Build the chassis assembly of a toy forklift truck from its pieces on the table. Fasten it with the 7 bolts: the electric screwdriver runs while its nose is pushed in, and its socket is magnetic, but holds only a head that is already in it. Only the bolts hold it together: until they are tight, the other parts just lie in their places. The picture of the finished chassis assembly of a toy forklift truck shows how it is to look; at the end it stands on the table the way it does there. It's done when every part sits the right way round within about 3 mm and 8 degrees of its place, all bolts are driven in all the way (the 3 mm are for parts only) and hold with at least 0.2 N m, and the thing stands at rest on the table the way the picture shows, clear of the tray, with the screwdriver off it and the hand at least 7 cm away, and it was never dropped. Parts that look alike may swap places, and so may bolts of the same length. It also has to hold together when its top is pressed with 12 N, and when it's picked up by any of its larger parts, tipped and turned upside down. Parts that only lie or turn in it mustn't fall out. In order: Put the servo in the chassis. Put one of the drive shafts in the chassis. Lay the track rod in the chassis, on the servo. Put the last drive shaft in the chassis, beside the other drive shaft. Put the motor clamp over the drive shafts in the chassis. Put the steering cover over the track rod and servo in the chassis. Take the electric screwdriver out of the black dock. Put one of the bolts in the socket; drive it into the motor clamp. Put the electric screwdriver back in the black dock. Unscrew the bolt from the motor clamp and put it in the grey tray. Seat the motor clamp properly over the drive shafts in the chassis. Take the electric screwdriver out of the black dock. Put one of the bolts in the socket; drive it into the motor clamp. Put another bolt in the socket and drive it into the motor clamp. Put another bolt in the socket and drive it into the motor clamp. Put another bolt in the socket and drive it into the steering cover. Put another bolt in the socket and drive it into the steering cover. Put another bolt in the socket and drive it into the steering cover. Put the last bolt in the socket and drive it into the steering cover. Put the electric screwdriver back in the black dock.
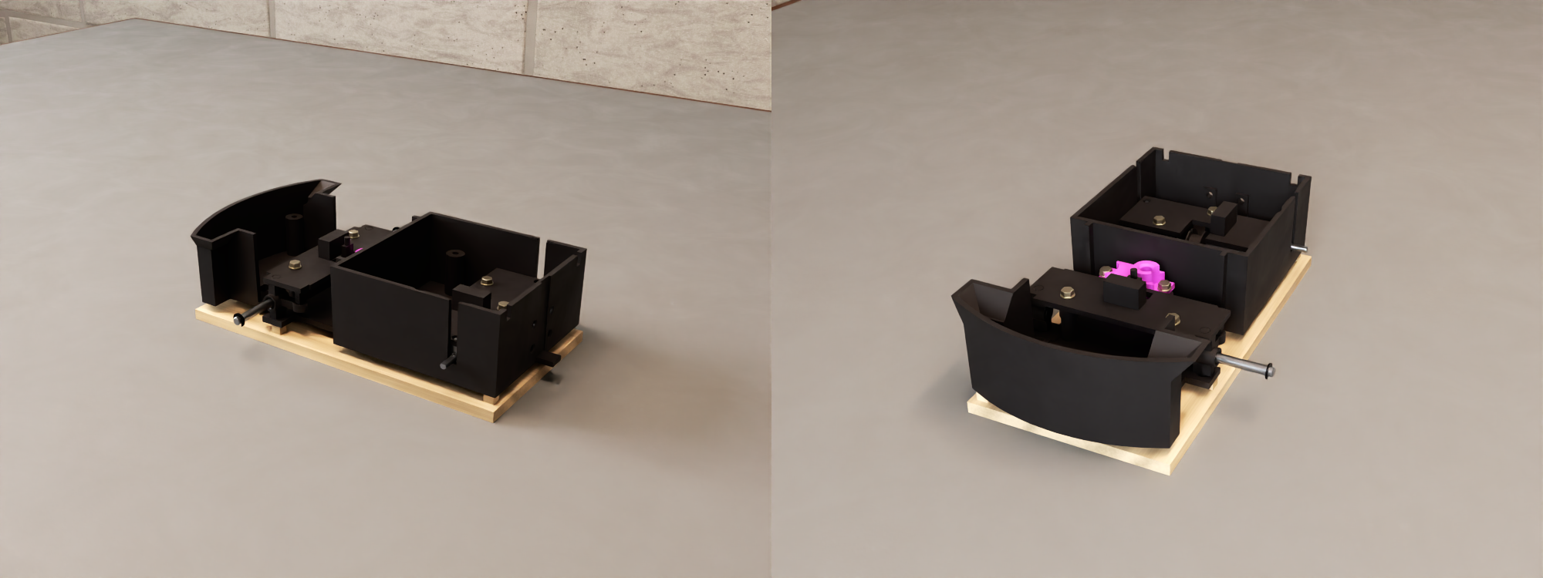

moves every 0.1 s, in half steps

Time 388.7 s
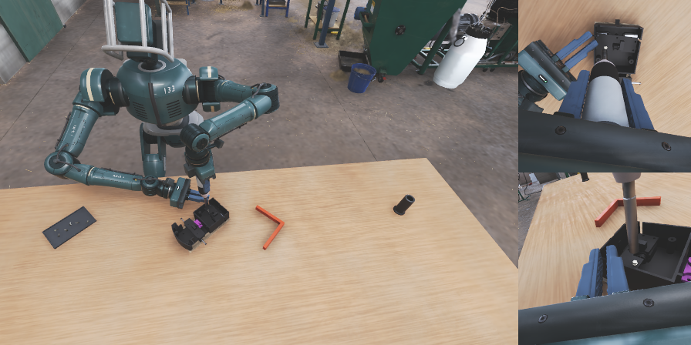C549 R458701386598520491491500400007e331672396 L457669377500600501562500421037e506617433

L504494500498482501500e467402528
L504494500500480500500e465426520
L500498500502474499500e444418518
L499498498500466500500e419404522
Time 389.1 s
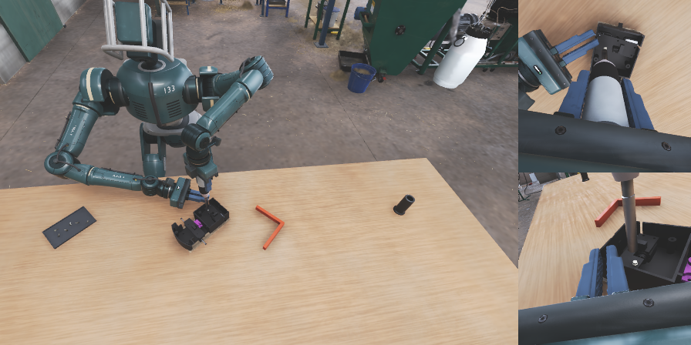C549 R458701386598520492491500400007e331672396 L457669377500600501575501434037e498598438

L503494496498466501500e421420521
L505494497500478500500
L504498498500492500500
hold
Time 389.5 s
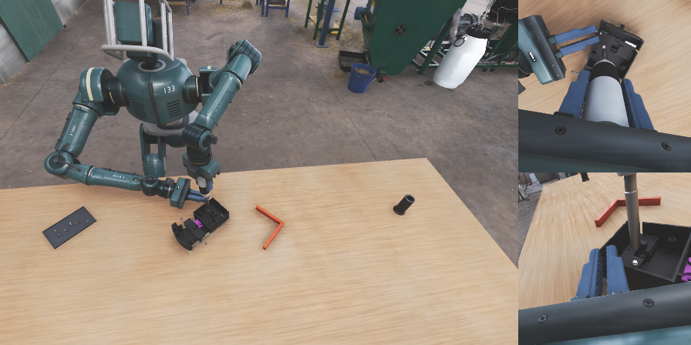C549 R458701386598520491491500400007e331672396 L458669376499600500583500445037e487588441

hold
hold
hold
hold
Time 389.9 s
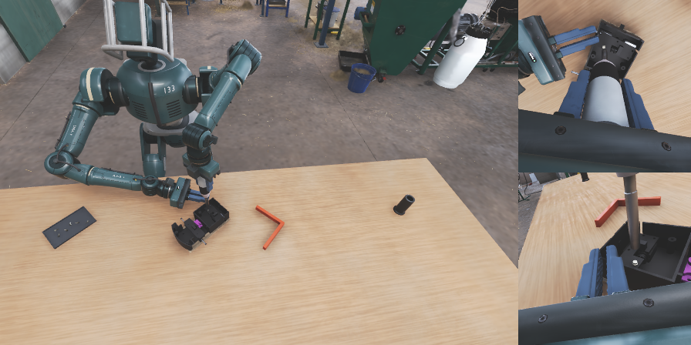C549 R458701386598520491491500400007e331672396 L458669377499600500583500445037e487588441

hold
hold
hold
hold
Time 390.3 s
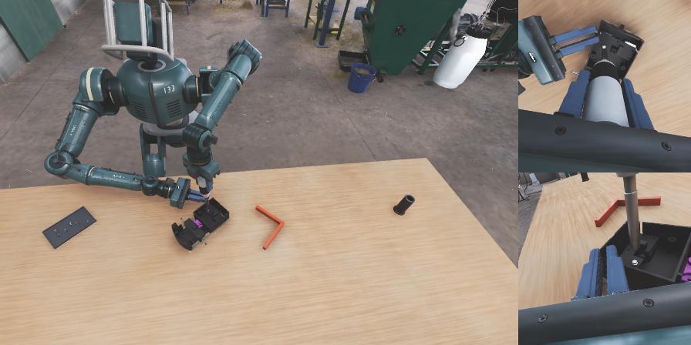C549 R458701386598520491491500400007e331672396 L458669377499600500583500445037e487588441

hold
hold
hold
hold
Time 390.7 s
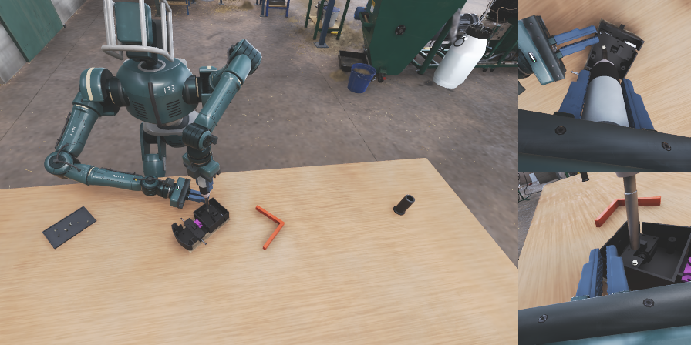C549 R458701386598520491491500400007e331672396 L458669377499600500583500445037e488588441

hold
hold
hold
hold
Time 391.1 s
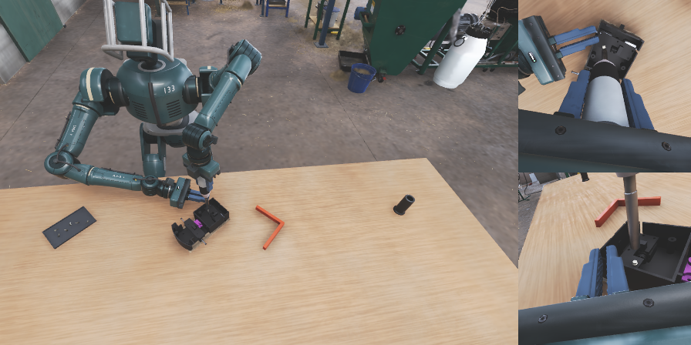C549 R458701386598520491491500400007e331672396 L458669377499600500583500445037e488588441

hold
hold
hold
hold
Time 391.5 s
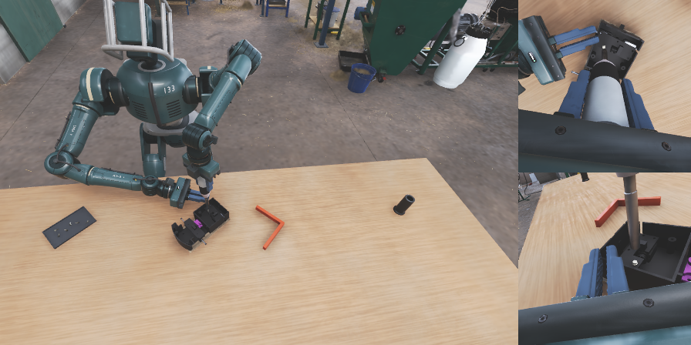C549 R458701386598520491491500400007e331672396 L458669377499600500583500445037e488588441

hold
hold
hold
hold
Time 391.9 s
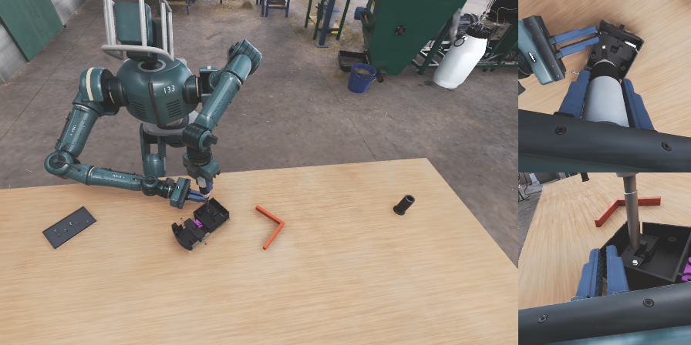C549 R458701386598520491491500400007e331672396 L458669377499600500583500445037e487588441

hold
hold
hold
hold
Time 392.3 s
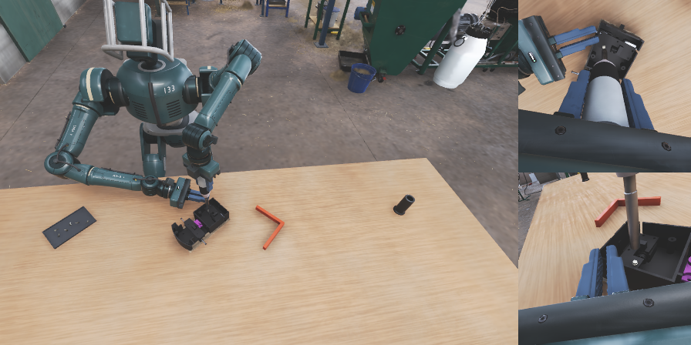C549 R458701386598520491491500400007e331672396 L458669377499600500583500445037e487588441

hold
hold
hold
hold
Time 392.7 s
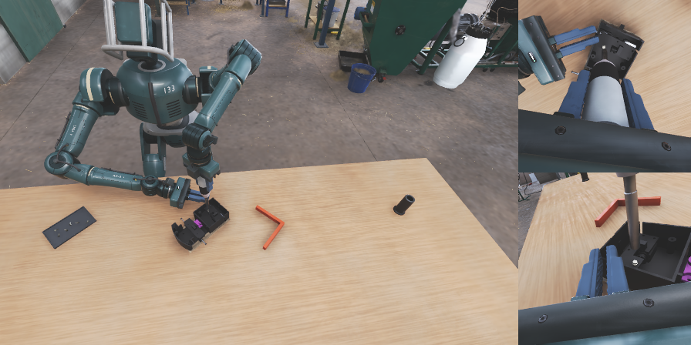C549 R458701386598520491491500400007e331672396 L458669377499600500583500445037e487588441

hold
hold
hold
hold
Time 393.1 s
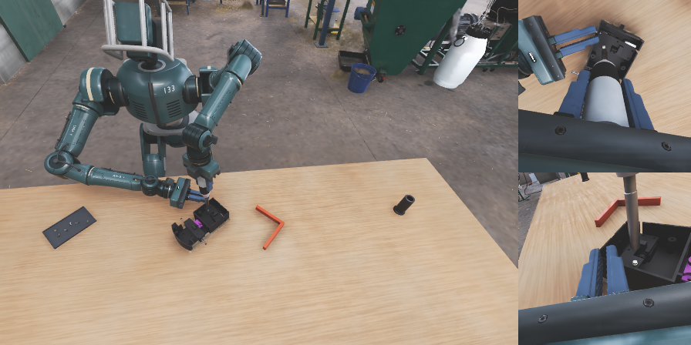C549 R458701386598520491491500400007e331672396 L458669377499600500583500445037e487588441

hold
hold
hold
hold
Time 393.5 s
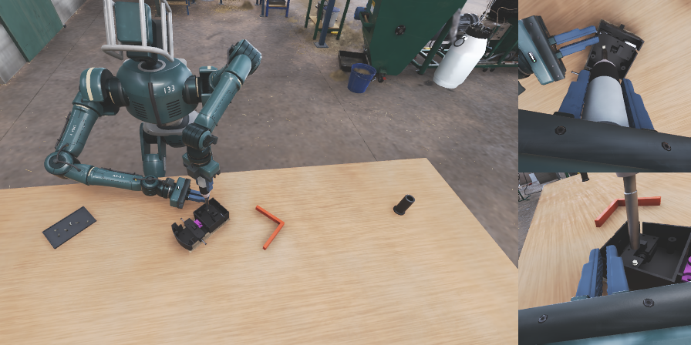C549 R458701386598520491491500400007e331672396 L458669377499600500583500445037e487588441

hold
hold
hold
hold
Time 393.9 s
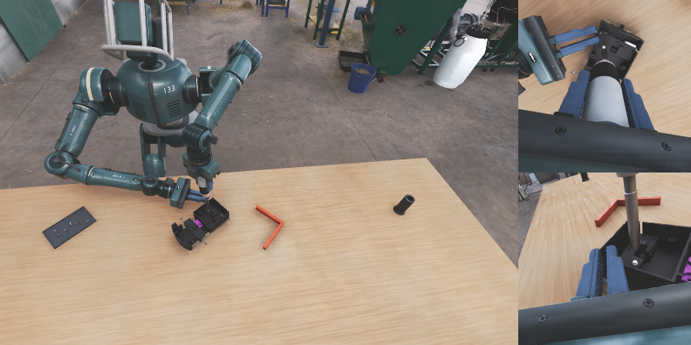C549 R458701386598520491491500400007e331672396 L458669377499600500583500445037e487588441

hold
hold
hold
hold
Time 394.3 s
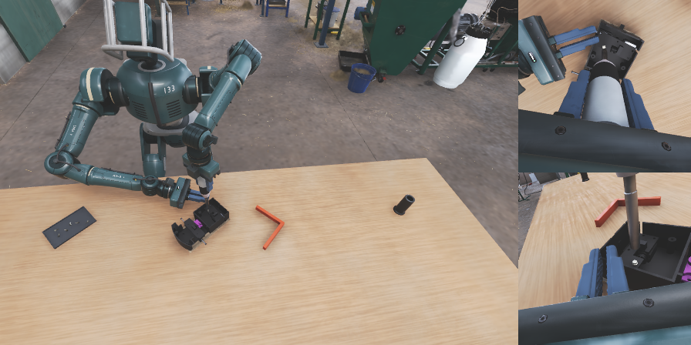C549 R458701386598520491491500400007e331672396 L458669377499600500583500445037e487588441

hold
hold
hold
hold
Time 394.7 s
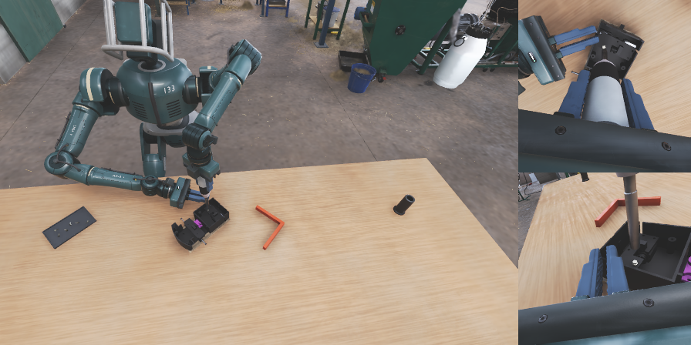C549 R458701386598520491491500400007e331672396 L458669377499600500583500445037e487588441

hold
hold
hold
hold
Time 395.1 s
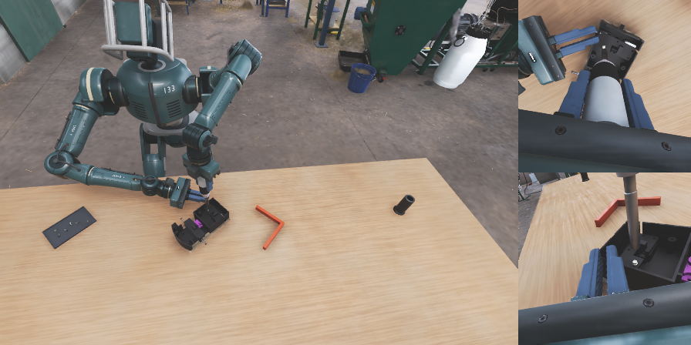C549 R458701386598520491491500400007e331672396 L458669377499600500583500445037e487588441

hold
hold
hold
hold
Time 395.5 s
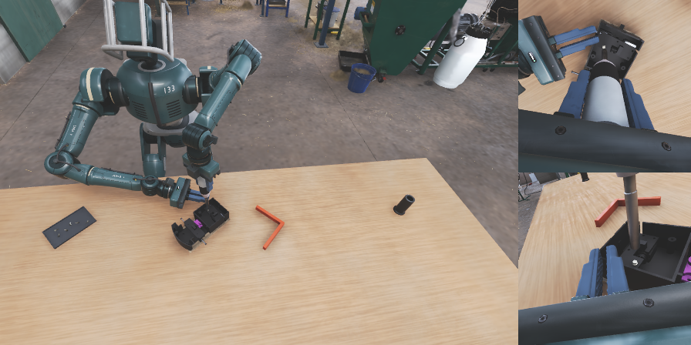C549 R458701386598520491491500400007e331672396 L458669377499600500583500445037e487588441

hold
hold
hold
hold
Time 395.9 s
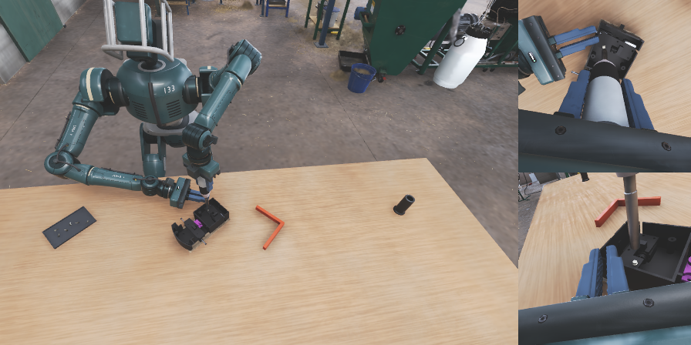C549 R458701386598520491491500400007e331672396 L458669377499600500583500445037e487588441

hold
hold
hold
hold
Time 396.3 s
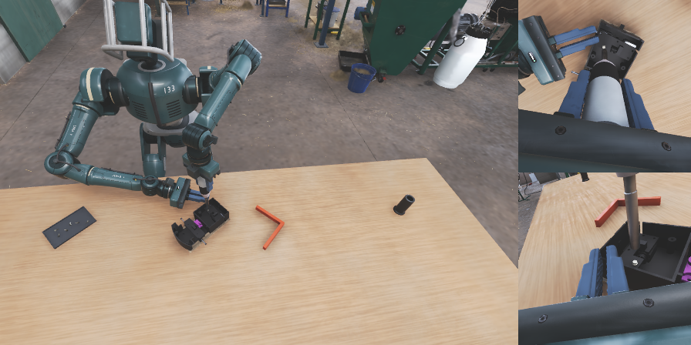C549 R458701386598520491491500400007e331672396 L458669377499600500583500445037e487588441

hold
hold
hold
hold
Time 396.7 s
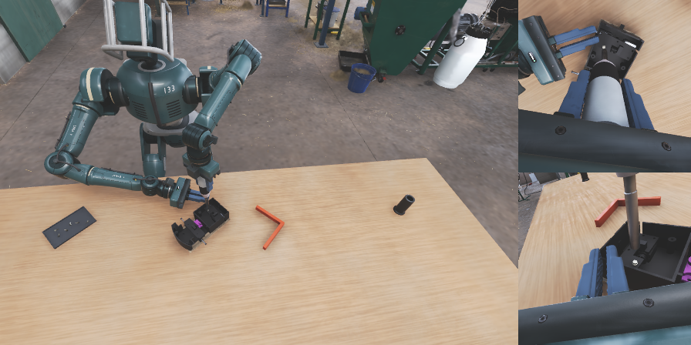C549 R458701386598520491491500400007e331672396 L458669377499600500583500445037e487588441

hold
hold
hold
hold
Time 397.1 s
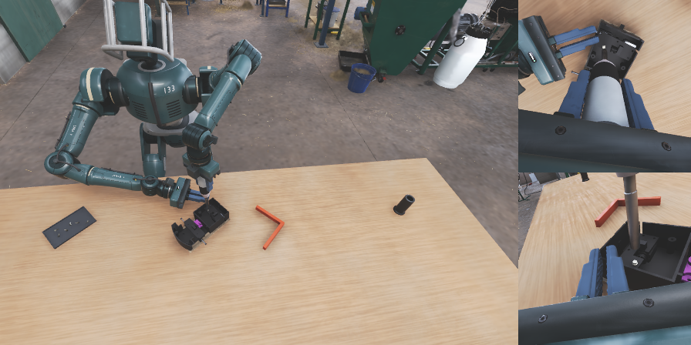C549 R458701386598520491491500400007e331672396 L458669377499600500583500445037e487588441

hold
hold
hold
hold
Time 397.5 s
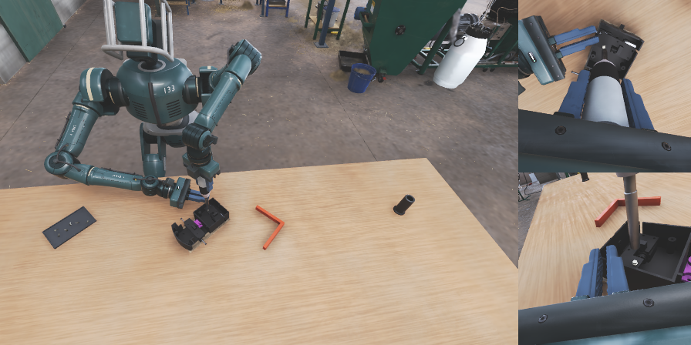C549 R458701386598520491491500400007e331672396 L458669377499600500583500445037e487588441

hold
hold
hold
hold
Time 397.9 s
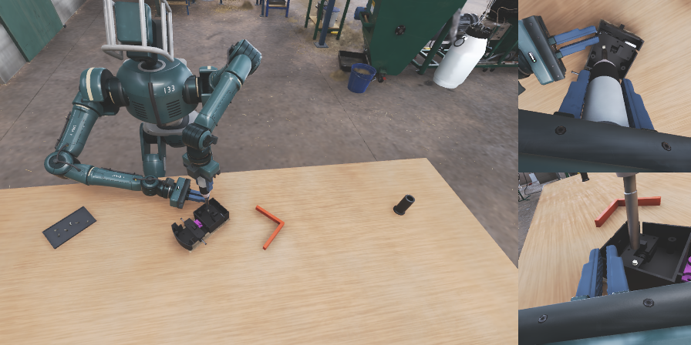C549 R458701386598520491491500400007e331672396 L458669377499600500583500445037e487588441

hold
hold
hold
hold
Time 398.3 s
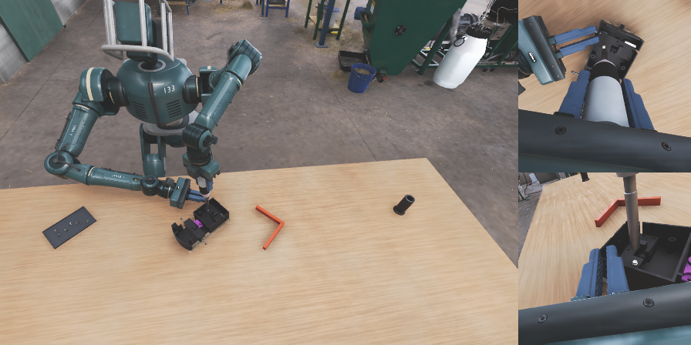C549 R458701386598520491491500400007e331672396 L458669377499600500583500445037e487588441

hold
hold
hold
hold
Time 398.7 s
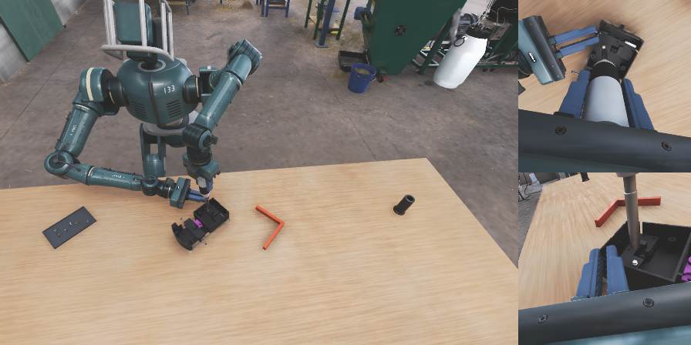C549 R458701386598520491491500400007e331672396 L458669377499600500583500445037e487588441

hold
hold
hold
hold
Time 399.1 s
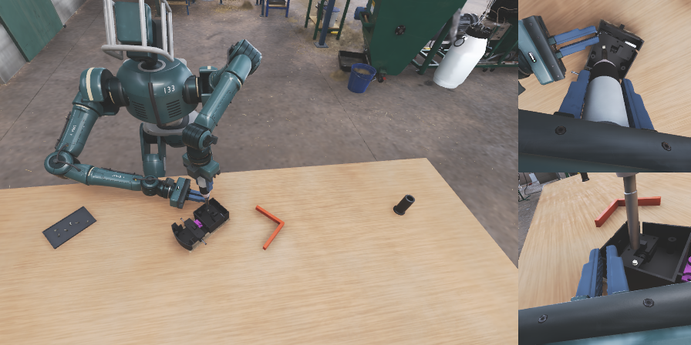C549 R458701386598520491491500400007e331672396 L458669377499600500583500445037e487588441

hold
hold
hold
hold
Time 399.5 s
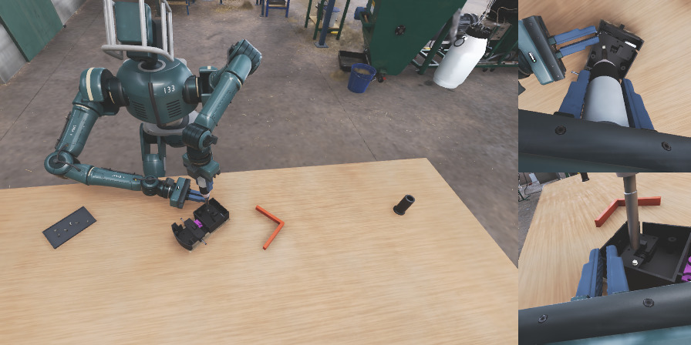C549 R457701386598520491491500400007e331672396 L458669377499600500583500445037e487588441

hold
hold
hold
hold
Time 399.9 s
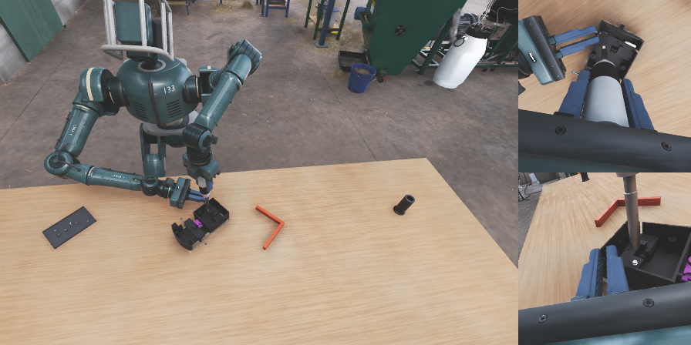C549 R457701386598520491491500400007e331672396 L458669377499600500583500445037e487588441

hold
hold
hold
hold
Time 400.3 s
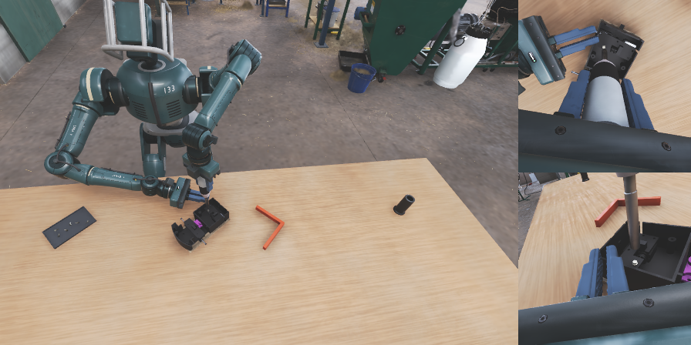C549 R457701386598520491491500400007e331672396 L458669377499600500583500445037e487588441

hold
hold
hold
hold
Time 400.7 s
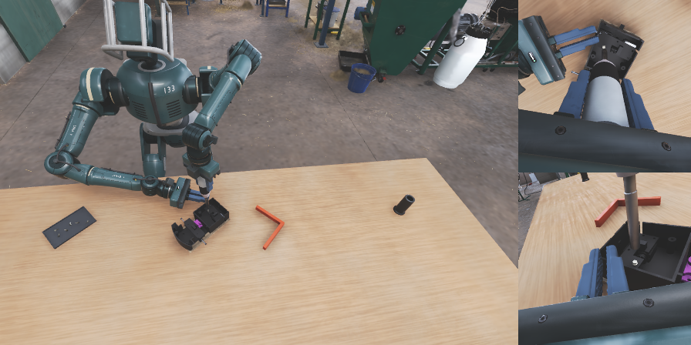C549 R457701386598520491491500400007e331672396 L458669377499600500583500445037e487588441

hold
hold
hold
hold
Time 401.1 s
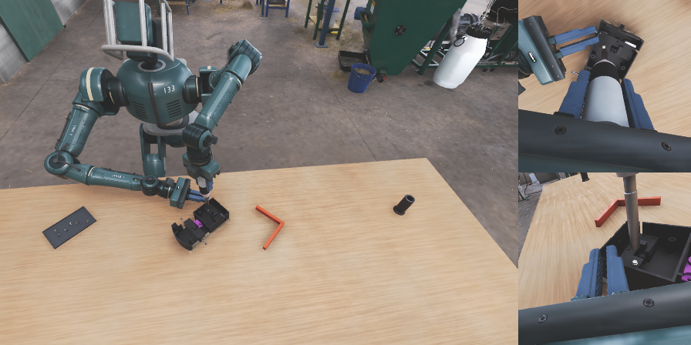C549 R457701386598520491491500400007e331672396 L458669377499600500583500445037e487588441

hold
hold
hold
hold
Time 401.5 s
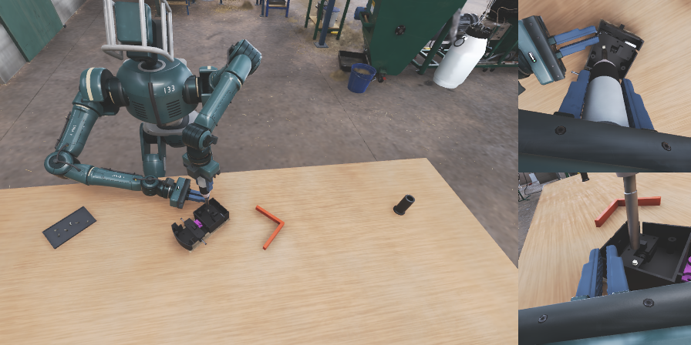C549 R457701386598520491491500400007e331672396 L458669377499600500583500445037e487588441

hold
hold
hold
hold
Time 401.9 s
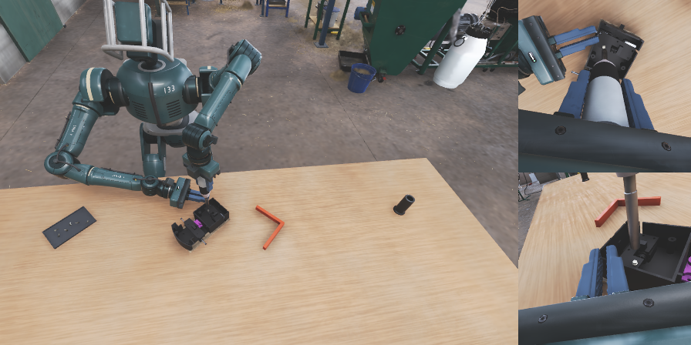C549 R457701386598520491491500400007e331672396 L458669377499600500583500445037e487588441

hold
hold
hold
hold
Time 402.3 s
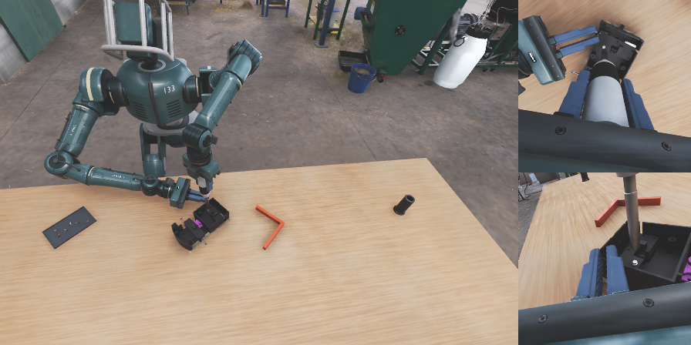C549 R457701386598520491491500400007e331672396 L458669377499600500583500445037e487588441

hold
hold
L500498500500510500500
L500498500500534500500
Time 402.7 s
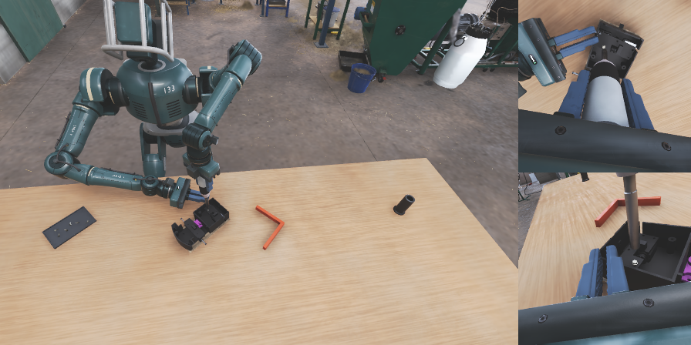C549 R457701386598520491491500400007e331672396 L458669377500600500580500440037e488588441

L500498500500562500500e538534491
L501498497500586500500e558558486
L503498496500600500500e555562485
L501498497500604500500e545556486
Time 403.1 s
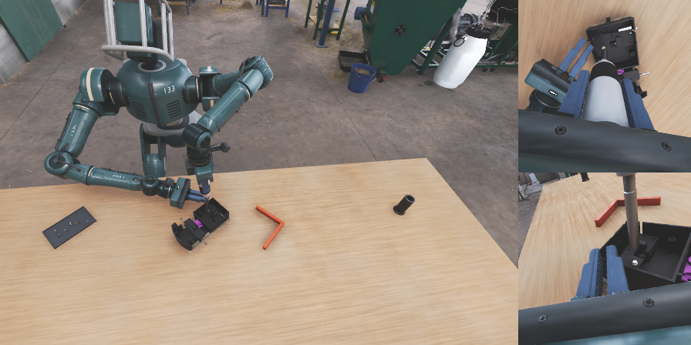C549 R458701386598520491491500400007e331672396 L458668376500600500526500403037e497598438

L499498498500606500500
L499498498500604500500
L499498498500606500500
L499500498500606500500
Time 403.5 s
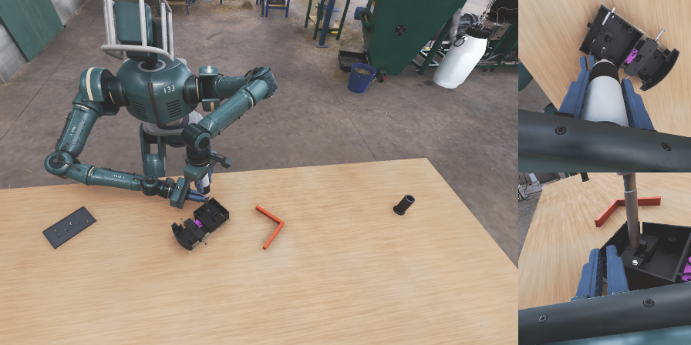C549 R457701386598520491491500400007e331672396 L458668376500600500458500409037e502605436

L499500498500606500500
L499498498500606500500
L497498499500606500500e504514495
L497500499500606500500
